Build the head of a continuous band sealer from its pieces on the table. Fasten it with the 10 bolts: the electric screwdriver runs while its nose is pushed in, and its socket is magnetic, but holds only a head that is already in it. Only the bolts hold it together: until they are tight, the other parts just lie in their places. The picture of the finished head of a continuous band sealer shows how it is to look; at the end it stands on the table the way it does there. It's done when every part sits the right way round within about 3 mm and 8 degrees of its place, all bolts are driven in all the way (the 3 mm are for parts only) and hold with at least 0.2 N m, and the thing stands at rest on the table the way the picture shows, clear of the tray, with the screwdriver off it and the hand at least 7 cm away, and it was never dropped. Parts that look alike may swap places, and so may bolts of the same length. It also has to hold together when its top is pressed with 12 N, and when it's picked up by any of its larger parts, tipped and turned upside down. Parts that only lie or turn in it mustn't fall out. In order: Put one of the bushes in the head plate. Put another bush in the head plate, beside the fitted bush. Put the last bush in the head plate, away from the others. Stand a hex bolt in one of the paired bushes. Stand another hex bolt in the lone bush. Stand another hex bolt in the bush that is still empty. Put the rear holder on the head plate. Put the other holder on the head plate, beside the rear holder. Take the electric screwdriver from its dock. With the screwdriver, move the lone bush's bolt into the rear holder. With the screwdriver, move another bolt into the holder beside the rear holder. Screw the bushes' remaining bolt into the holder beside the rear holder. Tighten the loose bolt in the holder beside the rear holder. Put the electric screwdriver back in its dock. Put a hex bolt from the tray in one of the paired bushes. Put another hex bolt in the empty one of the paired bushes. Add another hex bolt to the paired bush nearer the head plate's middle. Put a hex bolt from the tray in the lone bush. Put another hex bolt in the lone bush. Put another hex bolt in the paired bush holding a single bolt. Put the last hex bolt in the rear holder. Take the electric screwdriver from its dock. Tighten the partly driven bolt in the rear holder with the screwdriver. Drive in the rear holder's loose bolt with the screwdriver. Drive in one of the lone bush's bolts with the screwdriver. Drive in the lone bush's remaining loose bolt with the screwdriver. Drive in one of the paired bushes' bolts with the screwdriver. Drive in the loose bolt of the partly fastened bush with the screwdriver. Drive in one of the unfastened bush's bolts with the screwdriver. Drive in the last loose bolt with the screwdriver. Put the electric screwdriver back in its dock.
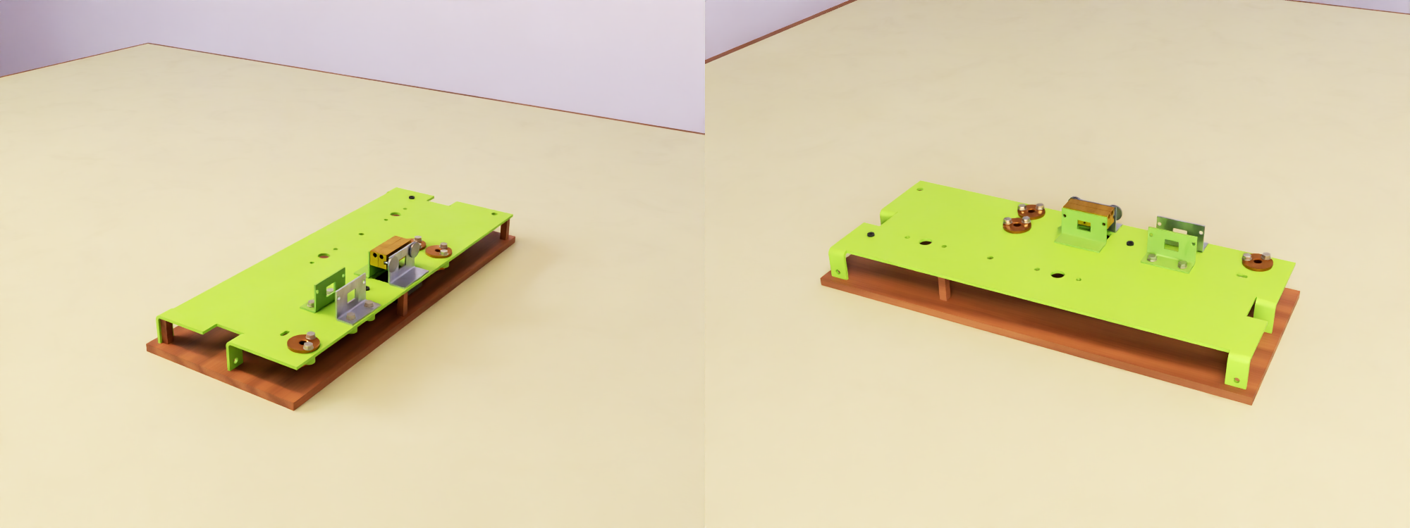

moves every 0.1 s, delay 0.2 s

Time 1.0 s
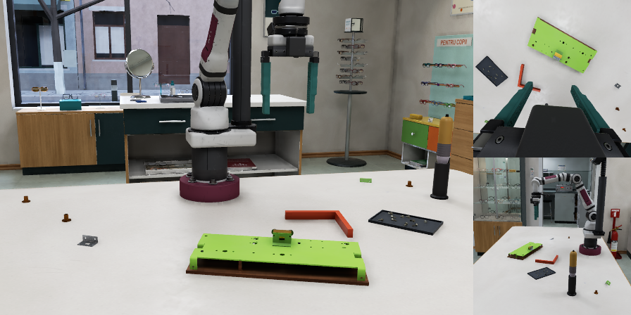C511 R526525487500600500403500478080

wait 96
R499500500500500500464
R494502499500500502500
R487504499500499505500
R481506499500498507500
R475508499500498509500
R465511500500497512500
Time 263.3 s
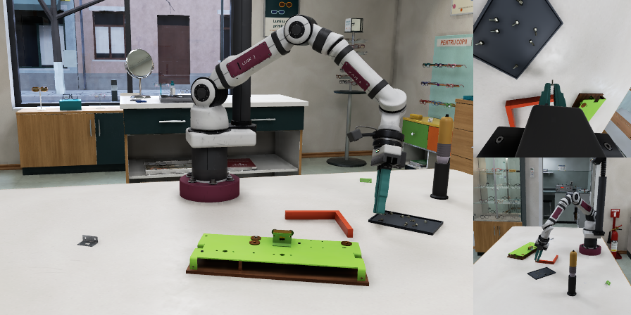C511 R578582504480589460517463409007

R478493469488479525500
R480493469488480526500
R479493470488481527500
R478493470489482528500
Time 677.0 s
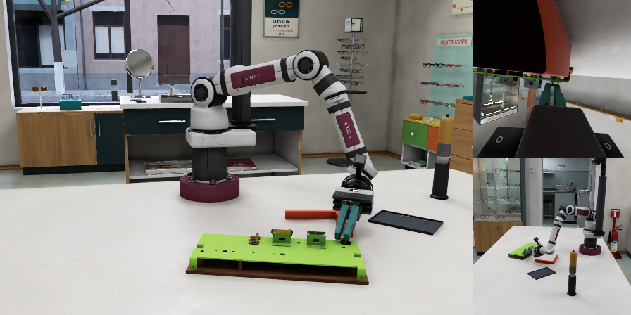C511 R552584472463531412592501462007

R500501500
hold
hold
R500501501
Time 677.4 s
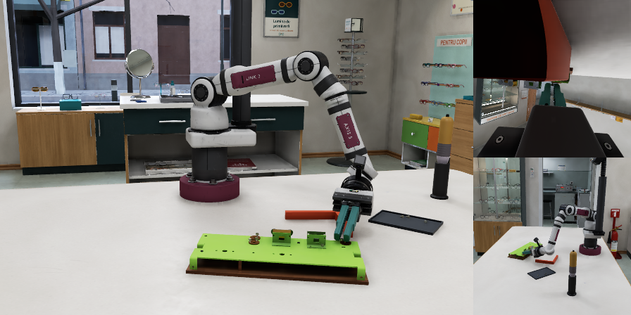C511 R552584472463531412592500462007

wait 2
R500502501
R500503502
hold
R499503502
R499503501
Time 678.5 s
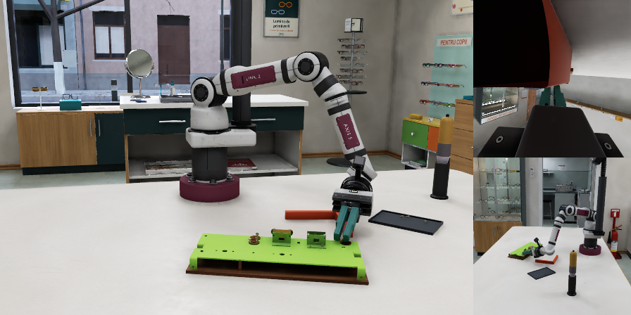C511 R552584472463530412592500462007

R500502501
hold
hold
hold
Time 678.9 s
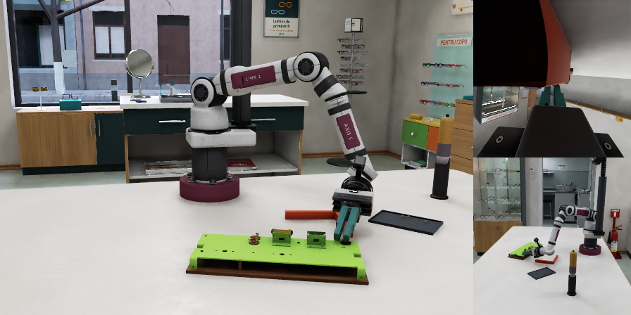C511 R552584472463530412592500461007

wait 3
R500502501501500499515
R500502501501500499505
R499502501
hold
R500501500501500500500
hold
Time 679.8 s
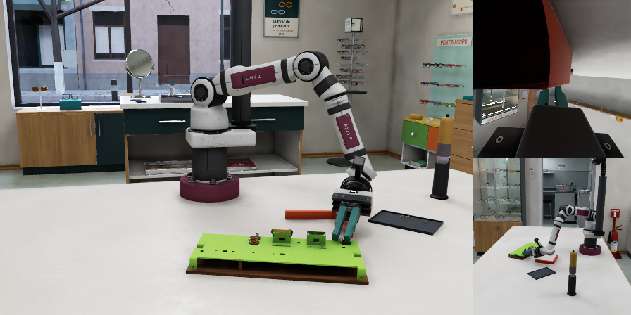C511 R552585472464531412592500462012

hold
hold
hold
hold
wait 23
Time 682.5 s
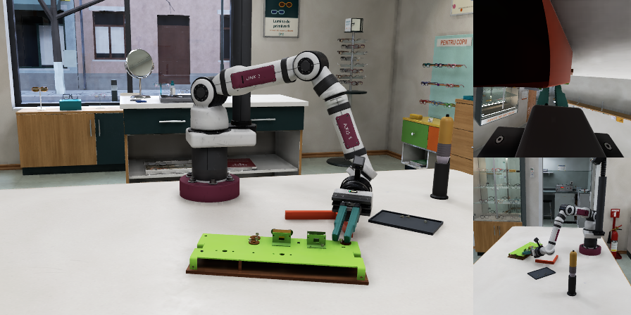C511 R552585472464531412592500462012

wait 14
R500500500
R500499500
R500497500
R500496501
R501495501
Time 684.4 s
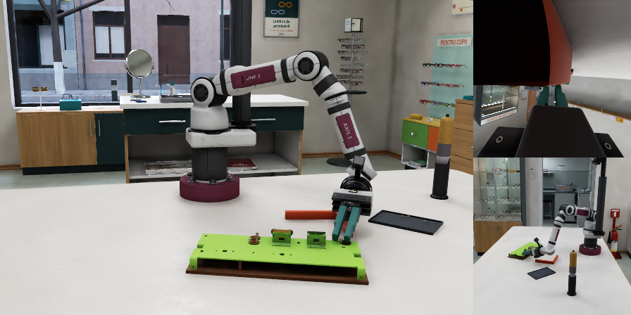C511 R552585472464532412592500462012

R502494501501501500500
R505492502502502499500
R509491505503502498500
R518491513506504496500
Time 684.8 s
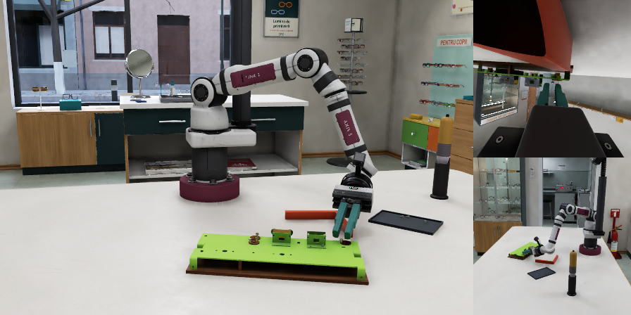C511 R553582473463533413592500461012

R529492522511507494500
R538495529516508491500
R542499532519507489518
R543501533521505487500
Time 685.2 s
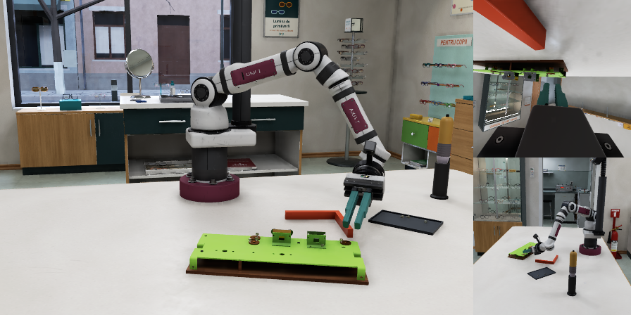C511 R562579479459545420589499454012

R544502535523503486500
R545502535524501485500
R546502535525499485500
R545502535525497485500
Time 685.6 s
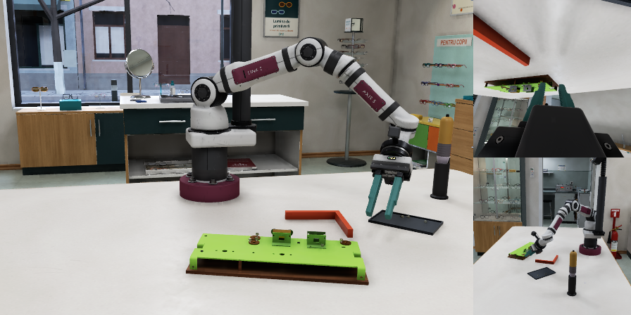C511 R577579492464569438585498448030

R543504536525495485500
R541506535524494484500
R540507534524493484500
R534507529520494486500
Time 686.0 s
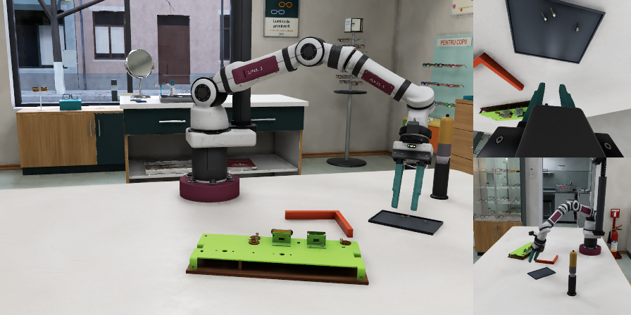C511 R598580508484594469587498451030

R525507522515495489500
R517507514510496493500
R511508509506498495500
R506508505504499497500
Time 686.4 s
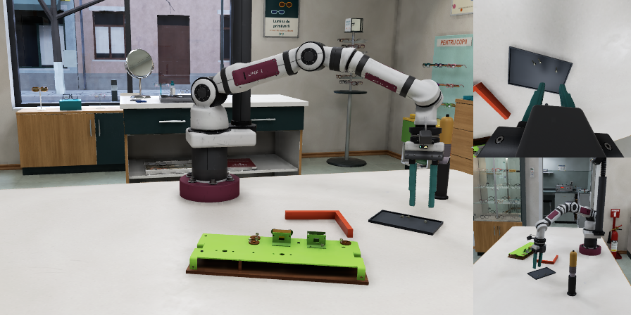C511 R610583520502600492590495458030

R504507503503499498500
R503505501
R501502500
hold
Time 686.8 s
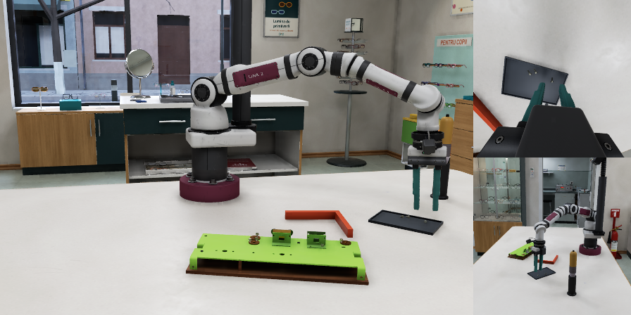C511 R613586522506600498591494459030

hold
hold
hold
hold
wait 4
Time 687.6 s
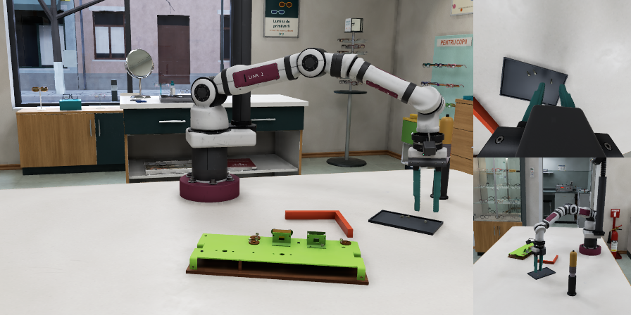C511 R613586522506600498591494459030

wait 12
R500500500500500500484
R500503501
R500506501
R500509501
R499511500
R499510500
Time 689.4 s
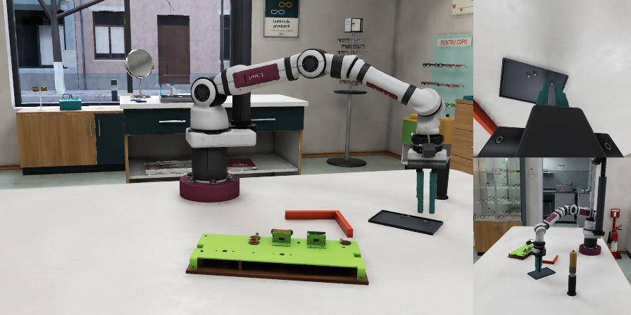C511 R613588522506600498591494459014

R500508500
R501506499
R501505499
R500504500
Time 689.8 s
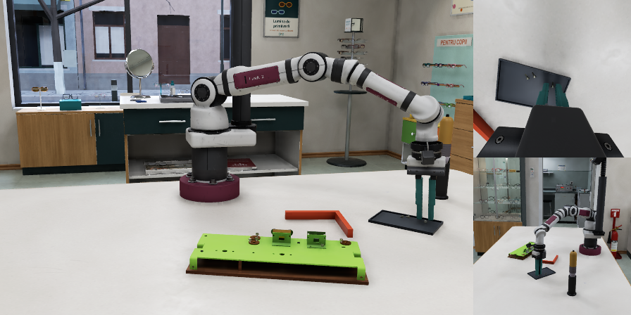C511 R613592522506600498591494459014

R500503500
hold
R500501500
R500501500
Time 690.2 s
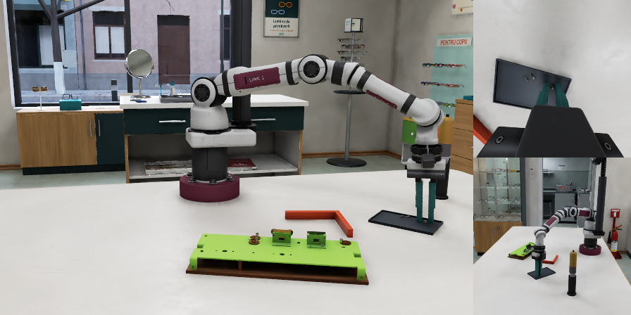C511 R613593522506600498591494459014

R500502500
R500501500499500500487
hold
hold
R500502500
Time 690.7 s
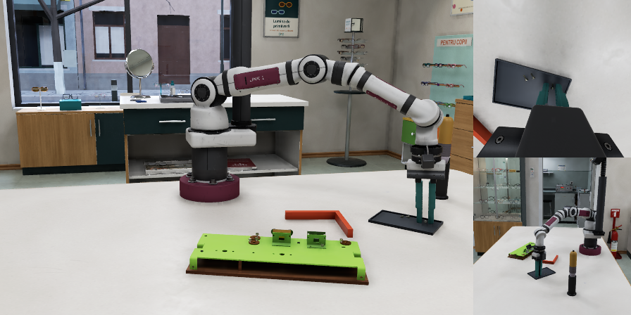C511 R613593522506600497591493459007

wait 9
R499501500
R499500500
R499498500501501500500
R499495499500502500500
R497493498500504500500
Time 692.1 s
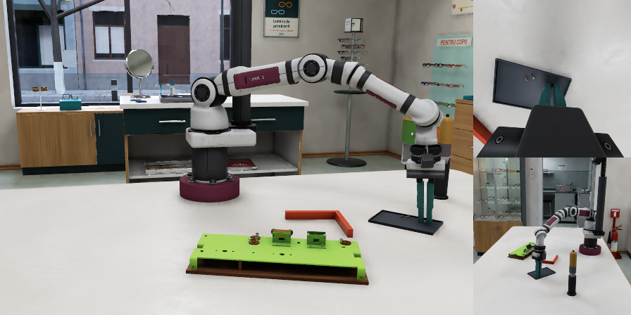C511 R613593522506600497591493459007

R495492498500506500500
R492493496500511501500
R489496495500515501500
R489499495500515500500
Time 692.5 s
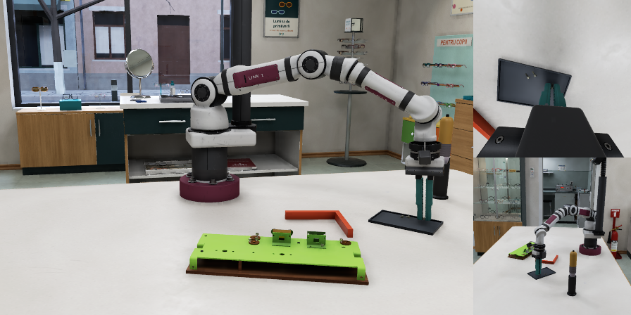C511 R611590521506600497588493453007

R491501496500513500500
R493503497500509501500
R494505499500506501500
R497505500500504500500
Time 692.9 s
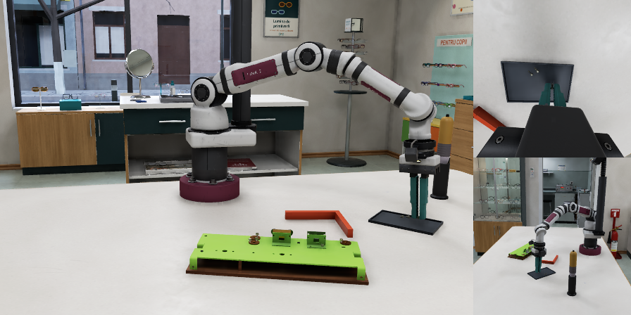C511 R608590519506600496578493437007

R499505500500503500500
R499505499
R499504499500501500500
R499503499
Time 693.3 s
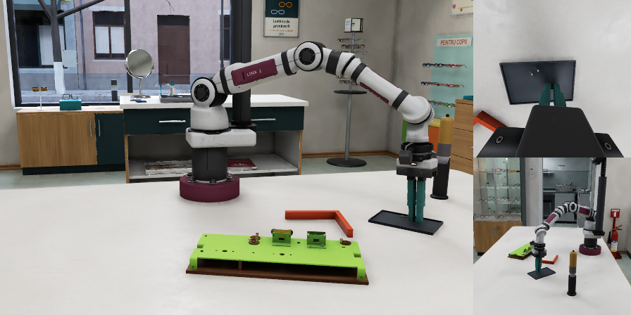C511 R606592519504600495573494432007

hold
hold
R500501500
hold
